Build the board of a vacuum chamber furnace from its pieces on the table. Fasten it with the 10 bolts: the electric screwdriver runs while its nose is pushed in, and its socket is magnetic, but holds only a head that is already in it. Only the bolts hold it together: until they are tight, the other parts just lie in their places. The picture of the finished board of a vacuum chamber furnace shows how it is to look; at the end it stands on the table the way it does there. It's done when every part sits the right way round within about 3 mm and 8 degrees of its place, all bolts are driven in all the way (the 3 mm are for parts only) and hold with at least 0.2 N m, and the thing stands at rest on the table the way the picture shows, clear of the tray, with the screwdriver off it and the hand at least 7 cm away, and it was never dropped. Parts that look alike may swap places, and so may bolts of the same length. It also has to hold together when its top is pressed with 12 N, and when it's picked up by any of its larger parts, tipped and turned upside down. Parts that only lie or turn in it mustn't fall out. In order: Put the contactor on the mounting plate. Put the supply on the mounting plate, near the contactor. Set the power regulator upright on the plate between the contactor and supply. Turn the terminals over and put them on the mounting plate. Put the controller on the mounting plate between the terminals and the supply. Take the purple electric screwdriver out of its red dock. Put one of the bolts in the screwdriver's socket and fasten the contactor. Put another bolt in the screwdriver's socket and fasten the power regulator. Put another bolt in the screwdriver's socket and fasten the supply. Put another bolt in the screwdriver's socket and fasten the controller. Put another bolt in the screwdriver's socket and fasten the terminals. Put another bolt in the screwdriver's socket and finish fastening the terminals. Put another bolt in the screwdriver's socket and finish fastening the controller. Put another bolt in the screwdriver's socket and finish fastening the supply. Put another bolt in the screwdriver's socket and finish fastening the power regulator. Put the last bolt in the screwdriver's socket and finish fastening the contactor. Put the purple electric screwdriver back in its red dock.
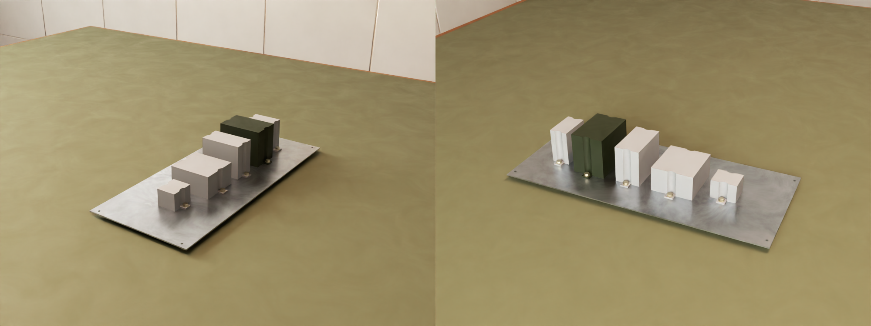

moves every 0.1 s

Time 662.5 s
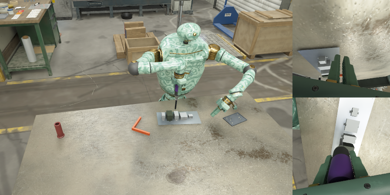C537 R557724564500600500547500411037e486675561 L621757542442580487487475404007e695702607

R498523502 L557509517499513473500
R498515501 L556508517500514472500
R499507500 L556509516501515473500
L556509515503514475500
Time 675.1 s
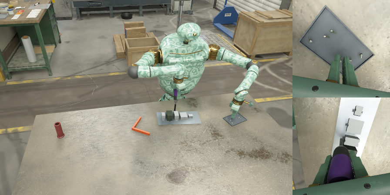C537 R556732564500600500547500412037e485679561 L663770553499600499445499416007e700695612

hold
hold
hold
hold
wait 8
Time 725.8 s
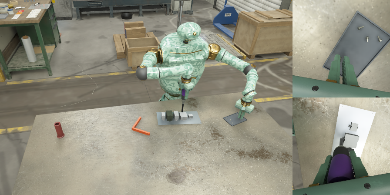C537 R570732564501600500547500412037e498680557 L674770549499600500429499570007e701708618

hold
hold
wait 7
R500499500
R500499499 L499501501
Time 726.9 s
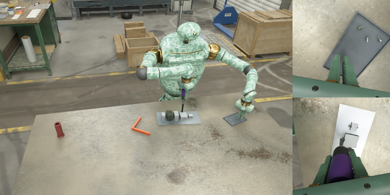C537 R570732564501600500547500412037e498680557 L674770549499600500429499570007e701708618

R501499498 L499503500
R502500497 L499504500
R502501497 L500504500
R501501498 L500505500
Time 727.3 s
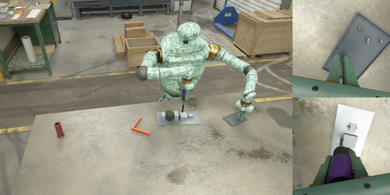C537 R571733563501600501547500412037e499680556 L674771549499600500429499570007e700708618

R500501499 L500505501
R500501499 L500505502
L500504502
R500500500 L500504501
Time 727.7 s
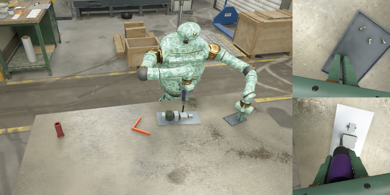C537 R571734562501600501547500412037e499681556 L674774549499600500429499570007e700710618

R500501500
R500502500 L499501500
R500500501
R500499502
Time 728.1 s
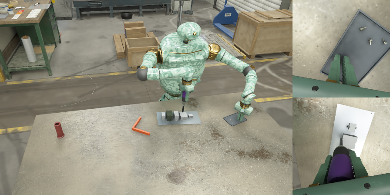C537 R571734562501600501547500412037e499681556 L674774549499600500429499570007e700710618

R500500502
R499500502
R500500501
hold
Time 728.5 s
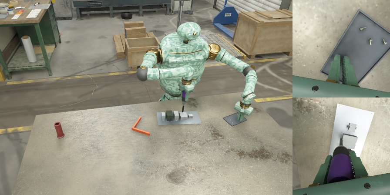C537 R571734563501600500547499412037e499681556 L674774549499600500429499570007e700710618

hold
R500499500
hold
hold
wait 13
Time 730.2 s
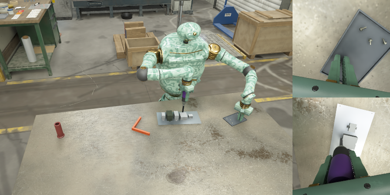C537 R571735562501600501547500412037e499681556 L674774549499600500429499570007e700710618

L500500501500500500503
R500499501 L500500501500500500503
R500501501 L500500501500500500496
R500503501
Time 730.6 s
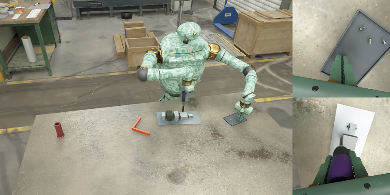C537 R571735563501600500547500412037e499682556 L674774549499600501429499570002e700710618

R499504501 L500501500500500500495
R499505501
hold
R500503500
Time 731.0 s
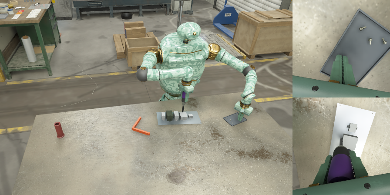C537 R571736563501600500547500412037e499682556 L674774549500600501429499570001e700710618

R501503500
hold
hold
hold
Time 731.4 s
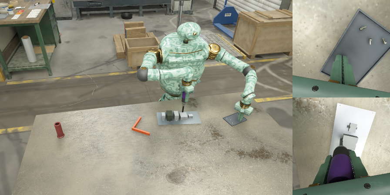C537 R571736563501600500547500412037e499682556 L674774549500600501429499570001e700710618

hold
hold
hold
hold
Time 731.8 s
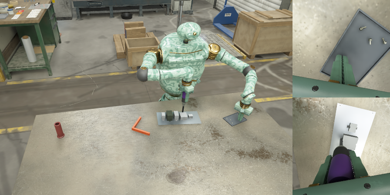C537 R571736563501600500547500412037e499682556 L674774549500600501429499570001e700710618

R500503501
hold
hold
hold
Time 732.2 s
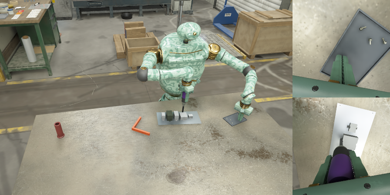C537 R571737563501600500547500412037e499682556 L674774549500600501429499570001e700710618

hold
R500503500
hold
hold
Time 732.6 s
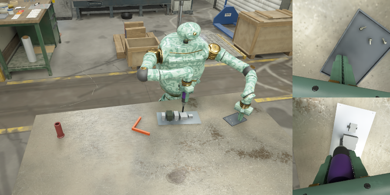C537 R571737563501600500547500412037e499682556 L674774549500600501429499570001e700710618

R500503501
hold
R500503500
hold
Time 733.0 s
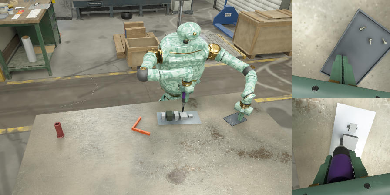C537 R571737563501600500547500412037e499682556 L674774549499600501429499570001e700710618

hold
hold
hold
R501503500
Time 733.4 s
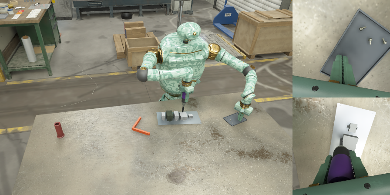C537 R571737563501600500547500412037e499682556 L674774549499600501429499570001e700710618

hold
hold
hold
hold
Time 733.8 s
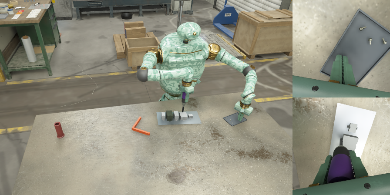C537 R571737563501600500547500412037e500682556 L674774549500600501429499570001e700710618

hold
hold
hold
hold
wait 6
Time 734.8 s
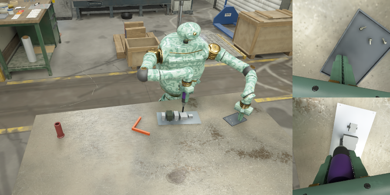C537 R571737563501600500547500412037e500682556 L674774549500600501429499570001e700710618

R501495501500498499500
R502486501500496499500
R502487501
R501492501
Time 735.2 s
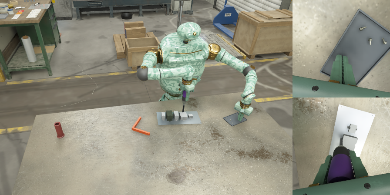C537 R571734563501600501550500413037e500680556 L674774549499600501429499570001e700710618

hold
hold
hold
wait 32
R499496501 L500498500
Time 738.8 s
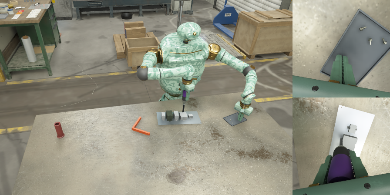C537 R571733563501600501550500414037e500680556 L674774549500600501429499570001e700710618

R498491502 L500493501
R498482503 L495487500499496502500
R499472503500499500500 L486483498499491505500
R499468498500498501500 L475485495500484509500
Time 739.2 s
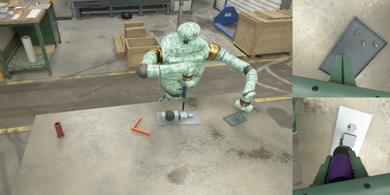C537 R571725564501600501551500414037e499676557 L670769549495600499423496564001e701708618

R498471492500496500500 L465490492500477513500
R498477488500495500500 L459493491500473515500
R499483485500494500500 L455493491502471516500
R499486484500493500500 L455491492503471517500
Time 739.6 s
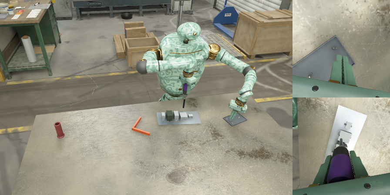C537 R570716558501600501558500418037e499669558 L653766545475597495407477529001e698709614

R499486483499493500500 L455490492505471518500
R498485483499493500500 L456490492506472518500
R499486484500493500500 L456490491508473518500
R499486484500493500500 L457491491509474519500
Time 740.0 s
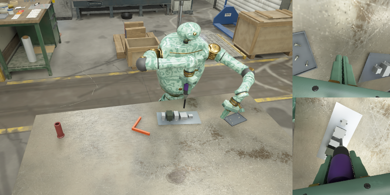C537 R570711550501600501566500425037e499665559 L635762541454588490413453487001e695711611

R499486483499493500500 L457491491511474519500
R498486483499493500500 L458491492512475519500
R497486483500493500500 L458491491513476520500
R497486484500493500500 L458491491515478520500
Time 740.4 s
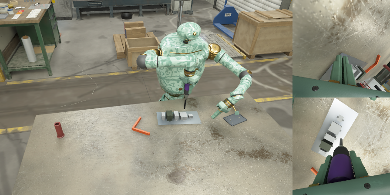C537 R569706543501600501573500432037e500661561 L617759537435575486440438449001e691715608

R498486484499493500500 L458491491516479520500e489509490
R499486483499493500500 L458490491517479520500
R499486483500493500500 L458489492518481521500
R500486483500493500500 L458489493519482521500
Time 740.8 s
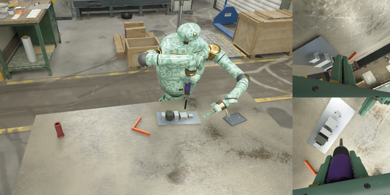C537 R568700535500600501580500440037e502658561 L599755534420557483477444421001e685719604

R500487483499493500500 L456489494521483521500
R499487484499493500500 L457489493521485521500
R499488484500493500500 L458489491522487521500
R499493487500494500500 L460489490522488521500
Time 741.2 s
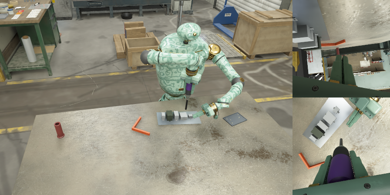C537 R568696528500600501586500449037e505655562 L580751531409538480509471405001e676725600

R499502491499496500500 L462490491522490520500
R499510496499498500500 L468493494519492518500
R499516499 L478495496513495513500
R500516501 L488497498507497507500
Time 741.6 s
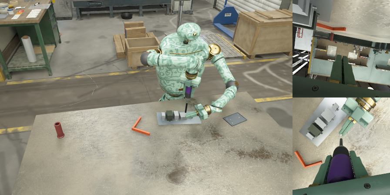C537 R568701526500600501587500451037e506657561 L568748528405522479522499402001e666731597

R500512502
R500506502
L500499502500500500500
hold
